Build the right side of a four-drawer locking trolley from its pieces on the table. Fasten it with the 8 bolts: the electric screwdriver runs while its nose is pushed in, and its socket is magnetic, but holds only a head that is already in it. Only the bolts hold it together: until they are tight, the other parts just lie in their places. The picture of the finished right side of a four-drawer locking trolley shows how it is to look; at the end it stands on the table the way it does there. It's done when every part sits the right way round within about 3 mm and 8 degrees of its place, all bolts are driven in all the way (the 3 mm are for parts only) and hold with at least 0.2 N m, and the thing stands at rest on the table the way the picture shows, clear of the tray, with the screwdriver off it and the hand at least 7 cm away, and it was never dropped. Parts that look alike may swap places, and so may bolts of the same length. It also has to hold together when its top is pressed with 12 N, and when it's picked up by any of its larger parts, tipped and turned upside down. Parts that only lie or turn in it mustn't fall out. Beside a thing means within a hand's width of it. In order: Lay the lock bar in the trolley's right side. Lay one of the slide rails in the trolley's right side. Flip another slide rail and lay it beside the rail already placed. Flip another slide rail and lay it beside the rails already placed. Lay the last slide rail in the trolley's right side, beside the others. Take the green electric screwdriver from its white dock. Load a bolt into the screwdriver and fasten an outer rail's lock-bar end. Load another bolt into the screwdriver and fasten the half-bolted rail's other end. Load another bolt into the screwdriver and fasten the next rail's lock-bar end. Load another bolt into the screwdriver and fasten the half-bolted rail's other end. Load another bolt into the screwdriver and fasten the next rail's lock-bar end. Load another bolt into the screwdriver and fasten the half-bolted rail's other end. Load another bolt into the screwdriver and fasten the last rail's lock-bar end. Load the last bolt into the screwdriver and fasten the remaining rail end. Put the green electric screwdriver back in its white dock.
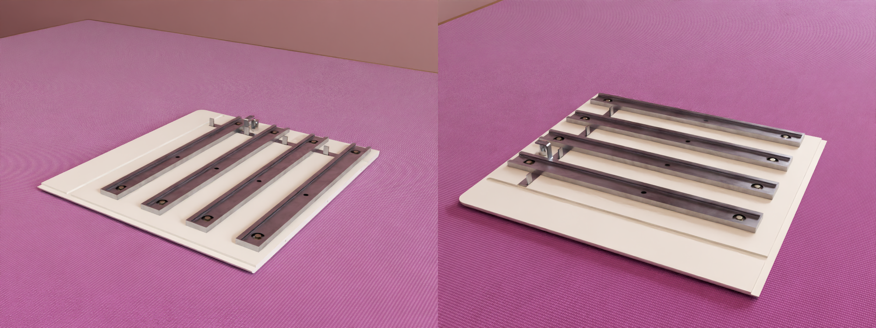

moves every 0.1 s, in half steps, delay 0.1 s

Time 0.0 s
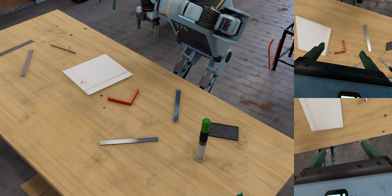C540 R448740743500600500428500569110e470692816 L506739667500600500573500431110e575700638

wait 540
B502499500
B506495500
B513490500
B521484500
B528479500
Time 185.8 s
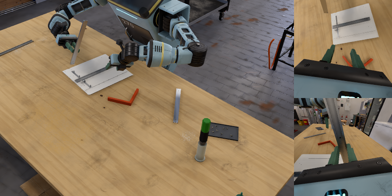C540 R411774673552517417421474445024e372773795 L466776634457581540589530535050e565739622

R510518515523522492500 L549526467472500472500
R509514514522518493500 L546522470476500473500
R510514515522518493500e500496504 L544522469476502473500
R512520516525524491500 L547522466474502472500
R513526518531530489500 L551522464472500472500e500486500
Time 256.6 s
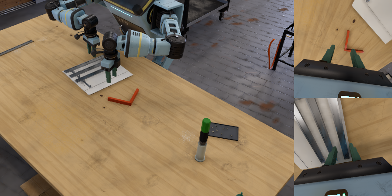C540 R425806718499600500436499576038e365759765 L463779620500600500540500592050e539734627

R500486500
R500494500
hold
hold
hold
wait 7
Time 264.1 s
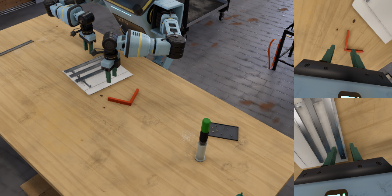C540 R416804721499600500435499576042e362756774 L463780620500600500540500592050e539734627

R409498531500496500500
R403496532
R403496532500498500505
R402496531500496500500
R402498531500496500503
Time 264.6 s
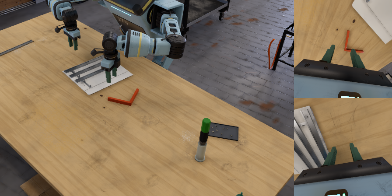C540 R391803729500600500433500574047e358753799 L463779620500600500540500592050e539734627

R402500534e503480572
R402500534500498500500
R402496531502496501500
R404496531502496501504
R405498533
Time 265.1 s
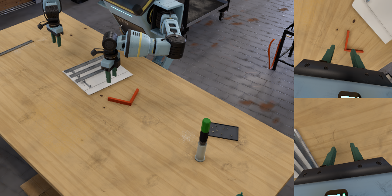C540 R364802738500600501431500572049e359749814 L463779620500600500540500592050e539734627

R405498533500498500500
R402496534499496502500
R401496533499496502503
R403498532e502490510
R404500535500498500500 Le502492501
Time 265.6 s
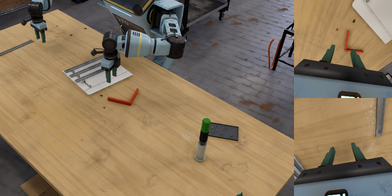C540 R338802747501600500429501570052e361747820 L463780620500600500540500592050e539734627

R404498535500496500500
R402496534500496500503
R405498533
R411500532501498503500
R425508526501496503500
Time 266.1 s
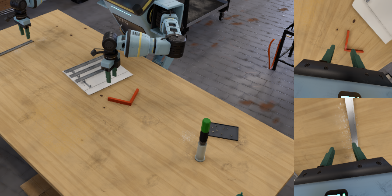C540 R313801756501600500427501568055e360746817 L463780620500600500540500592050e539733627

R441518516
R464530508
R482538504
R495540502
R497534501
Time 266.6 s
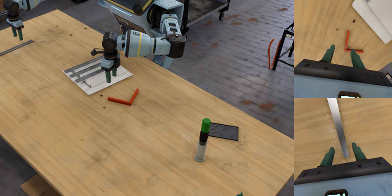C540 R304809759501600500426500567055e359750812 L463779620500600500540500592050e539733627

R500520500
R500510500
hold
hold
hold
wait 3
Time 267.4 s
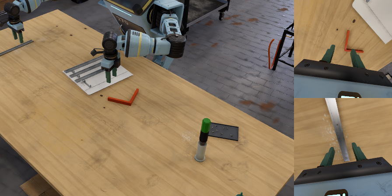C540 R303812759500600500426500567055e359751812 L463779620500600500540500592050e539733627

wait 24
R500502500500500500496
R502512501
R505522503500500500491
R507530504
R507532504
R505526503
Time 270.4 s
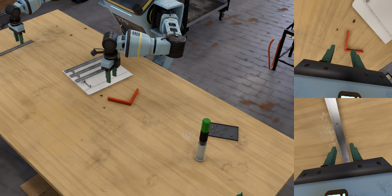C540 R305817759500600500426500567042e359753813 L463779620500600500540500592050e539733627

R504520502
R500514500
R500510500
hold
hold
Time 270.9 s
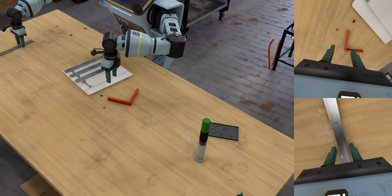C540 R305821760500600500426500567042e360754813 L463779620500600500540500592050e539733627

R500500500500500500460
R500500500500500500460
R501500498500500500460
R501500498500500500472
hold
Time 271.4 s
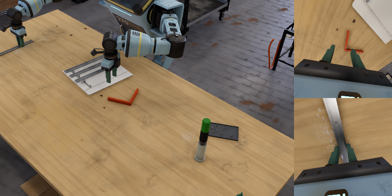C540 R305821760500600500426500567024e360754813 L463779620500600500540500592050e539733627

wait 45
R500496500
R499488502
R500476500500498500500
R507458495500496500500
R519448485500490500500e499476511
R535450473500474500500
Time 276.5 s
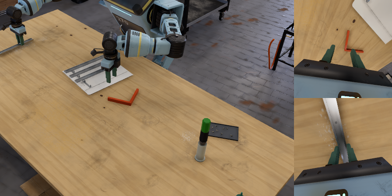C540 R306815759501600500424500566024e359751814 L463779620500600500540500592050e539733627

R549460463500462500500
R559466457500456500500
R564472457498456499500
R566476453498456499500
R564482452500454500500
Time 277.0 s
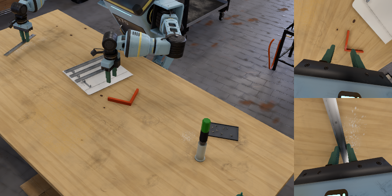C540 R321805749500600500406500534024e359749815 L463779620500600500540500592050e539733627

R563488454500454500500e495494484
R563492454498456499500
R565494451498456499500
R568498450500456500500
R568502448501456498500
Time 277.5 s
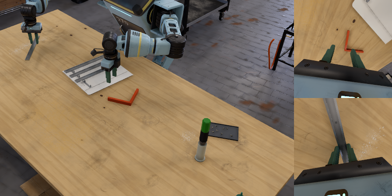C540 R338803736500600500400500492024e358749809 L463779620500600500540500592050e539733627

R568504450501454498500
R568502453500456500500e496500461
R570502453498456499500
R569500451498456499500
R569502451500454500500
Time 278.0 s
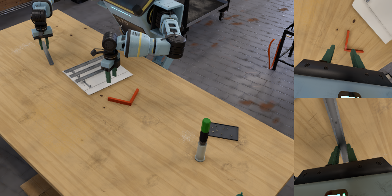C540 R357804723500600501412501452024e357750798 L463779620500600500540500592050e539733627

R568502453500454500500
R567500452498456499500
R568500453498456499500e505498444
R569500451498456499500
R568498450498456499500
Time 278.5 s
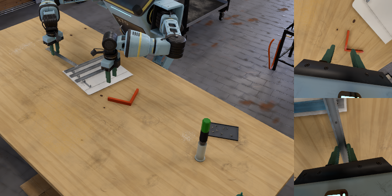C540 R375804709500600501440500420024e358751783 L463779620500600500540500592050e539733627

R568498450500456500500
R568500450500456500500
R569500451500456500500
R569502451498456499500
R568502450498456499500e529496434
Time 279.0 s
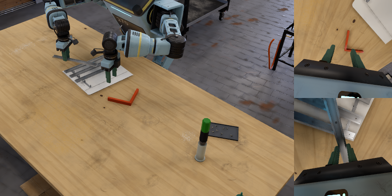C540 R394804696500600501478501402024e364753765 L463779620500600500540500592050e539733627

R567502452501454498500
R567500452500454500500
R567504452498456499500
R567502452498456499500
R567500452500456500500
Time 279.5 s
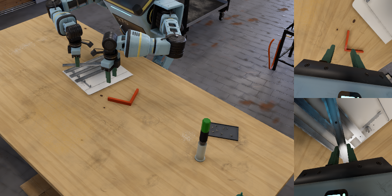C540 R412805683500600500520500402024e374752747 L463780620500600500540500592050e539733627

R568500450500456500500
R565502451498456499500
R558504459498458499500e546492452
R548508469500464500500
R535514478500474500500
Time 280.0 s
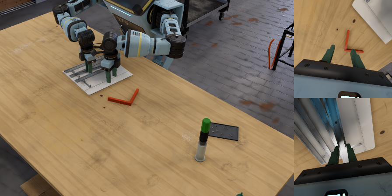C540 R429806670500600500557500418024e387751733 L463779620500600500540500592050e539733627

R522528484
R512538490
R506540497498500499500
R502534501
R499522502
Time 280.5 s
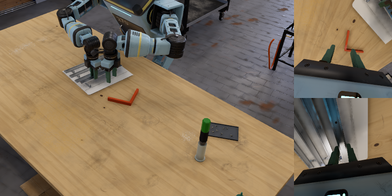C540 R434815667500600500564500423024e390756732 L463779620500600500540500592050e539733627

R500510500
hold
R500500500503500499500
hold
hold
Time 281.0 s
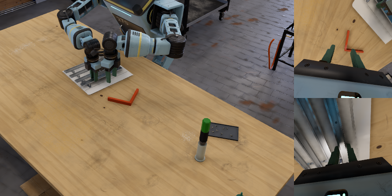C540 R434817668500600501564500423024e391757732 L463779620500600500540500592050e539733627

hold
hold
R500498500
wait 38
R500504500
R500508500
R500508500
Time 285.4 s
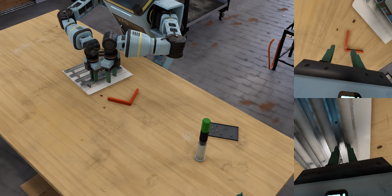C540 R434818668500600501564500423024e391758732 L463779620500600500540500592050e539733627

R500506500
R500506500
R500504500
R499504502
R499504502
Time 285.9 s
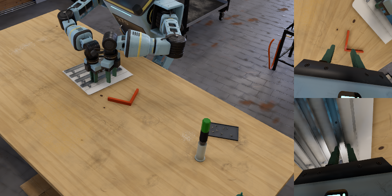C540 R433819667500600500564500423024e391758732 L463779620500600500540500592050e539733627

hold
hold
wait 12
R500500500500500500514
hold
hold
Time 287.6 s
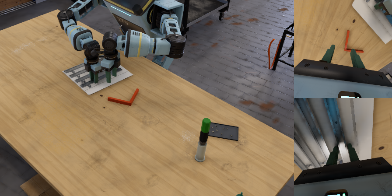C540 R433819668500600500564500423038e391759732 L463779620500600500540500592050e539733627

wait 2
R500496500
R500490500
R500480500
R500470500
R500458500
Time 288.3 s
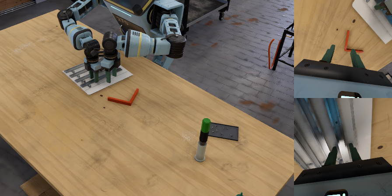C540 R434816668500600500564500423038e390757732 L463779620500600500540500592050e539733627

R501450498
R501454498e497470496
R500464500
R501476503
R500486500
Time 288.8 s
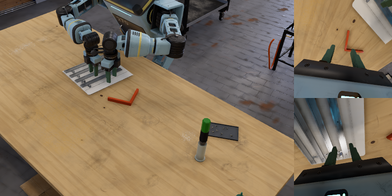C540 R434805667500600500564500423038e389751731 L463779620500600500540500592050e539733627

R500494500
R500498500
hold
hold
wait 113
R498496499 L501496498
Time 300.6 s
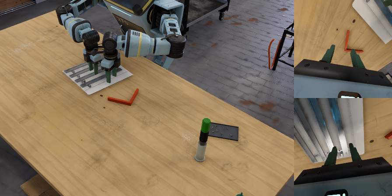C540 R434804667500600500564500423038e389750731 L463779620500600500540500592050e539733627

R499484497e506508501 L501482498e498506499
R499466497499500502500e512506504 L500464500
R500452500e515490506 L500452500499500502500e494490503
R499442502e517472507 L500442500
R498440499e519462508 L500440500
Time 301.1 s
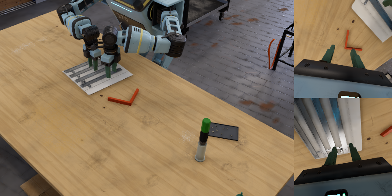C540 R433794667499600500564500423038e392748732 L463769620499600500540501592050e538730628

R498442499e522460510 L498442499e493468510
R502452501e523466512 L500454500e490484510
R502468501e523476512 L501470498
R502488501501500498500e521496511 L500488500501500498500e493496510
R501504503 L499504502
